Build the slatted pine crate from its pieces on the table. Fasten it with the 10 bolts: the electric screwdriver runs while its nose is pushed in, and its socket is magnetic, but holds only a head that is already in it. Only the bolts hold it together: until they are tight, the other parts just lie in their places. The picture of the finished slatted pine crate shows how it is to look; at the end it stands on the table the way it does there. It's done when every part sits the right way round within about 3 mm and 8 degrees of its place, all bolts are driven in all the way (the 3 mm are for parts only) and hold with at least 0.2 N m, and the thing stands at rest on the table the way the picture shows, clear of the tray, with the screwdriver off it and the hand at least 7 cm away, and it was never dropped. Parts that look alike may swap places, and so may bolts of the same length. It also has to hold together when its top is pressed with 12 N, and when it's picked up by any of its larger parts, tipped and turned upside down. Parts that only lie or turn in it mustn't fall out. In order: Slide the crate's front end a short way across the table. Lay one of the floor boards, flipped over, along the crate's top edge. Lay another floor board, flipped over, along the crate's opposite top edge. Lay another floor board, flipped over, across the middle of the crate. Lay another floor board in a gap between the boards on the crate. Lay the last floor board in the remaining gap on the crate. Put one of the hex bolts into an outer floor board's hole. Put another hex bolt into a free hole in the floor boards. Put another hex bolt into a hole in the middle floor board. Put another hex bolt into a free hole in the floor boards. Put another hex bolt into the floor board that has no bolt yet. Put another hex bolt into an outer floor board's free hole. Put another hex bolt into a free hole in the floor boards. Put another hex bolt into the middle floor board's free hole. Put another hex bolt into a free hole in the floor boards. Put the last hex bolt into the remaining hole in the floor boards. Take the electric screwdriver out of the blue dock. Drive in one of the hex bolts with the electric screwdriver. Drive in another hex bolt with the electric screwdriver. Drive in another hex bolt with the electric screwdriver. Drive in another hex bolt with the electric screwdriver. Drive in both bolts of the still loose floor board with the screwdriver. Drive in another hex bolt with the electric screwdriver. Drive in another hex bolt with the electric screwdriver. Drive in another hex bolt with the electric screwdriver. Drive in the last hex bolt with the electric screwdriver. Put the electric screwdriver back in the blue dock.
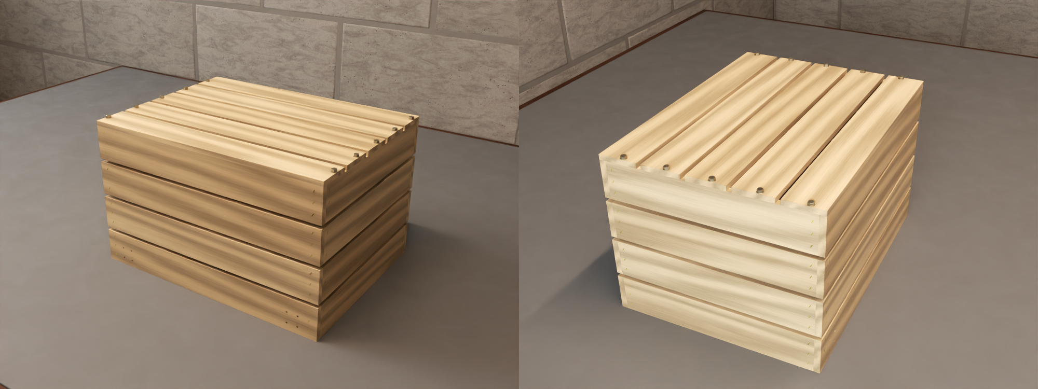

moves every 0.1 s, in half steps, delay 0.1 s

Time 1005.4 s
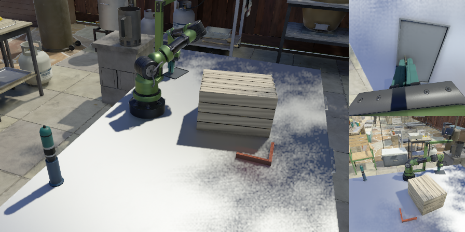C531 R501680687500600499596500471006e530597619

R506480496500502500500
R517480487500506500500
R531474476500510500500e514486465
R548468463500516500500
R562462455500520500500
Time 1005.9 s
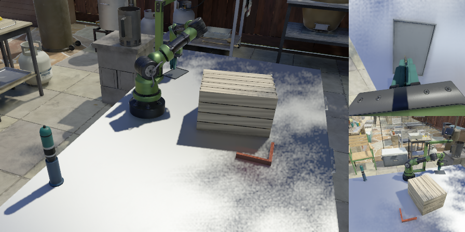C531 R506673684500600500594500465006e532592611

R567460446500524500500
R569462440498526500500e514474427
R565462436498526500500
R560462433498526500500
R556460431500528500500
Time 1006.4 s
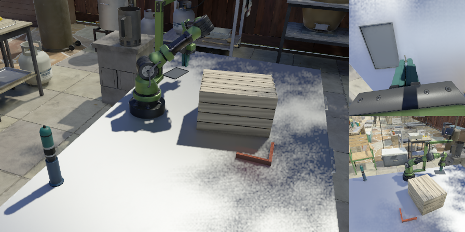C531 R524662668500600500583500445006e535584591

R556460431500528500500
R554462427498528500500e488476427
R548460423498528500500
R542458420498528500500
R538458418498528500500
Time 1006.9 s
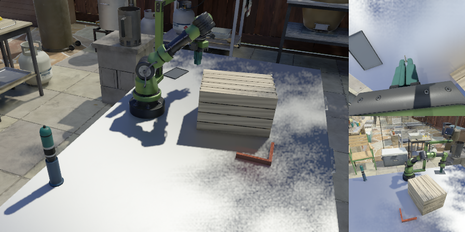C531 R539651649500600500566501425006e530577570

R533458416500528500500e462478428
R529456414500530500500
R525454414498530500500
R521454413498530500500e449482441
R517456413498530500500
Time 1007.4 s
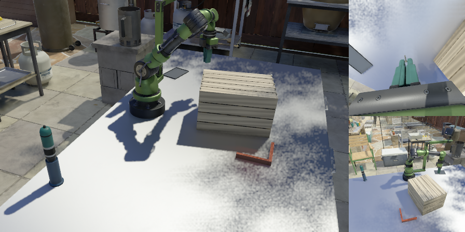C531 R547639626500600500543501409006e518571551

R511458413498530500500
R503458416500532500500
R499462416500532500500
R493470414498534502500e441498455
R485480411498534502500
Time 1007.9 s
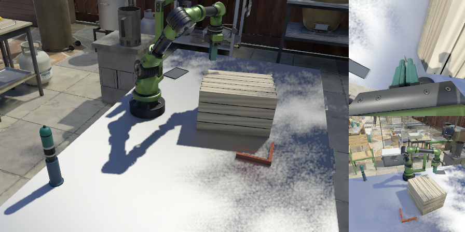C531 R549627600500600501511501401006e502568538

R481496415498534500500
R480512423498532500500e459528444
R481520439500524500500e483544441
R484526459500516500500e493544450
R491524476500510500500e502532468
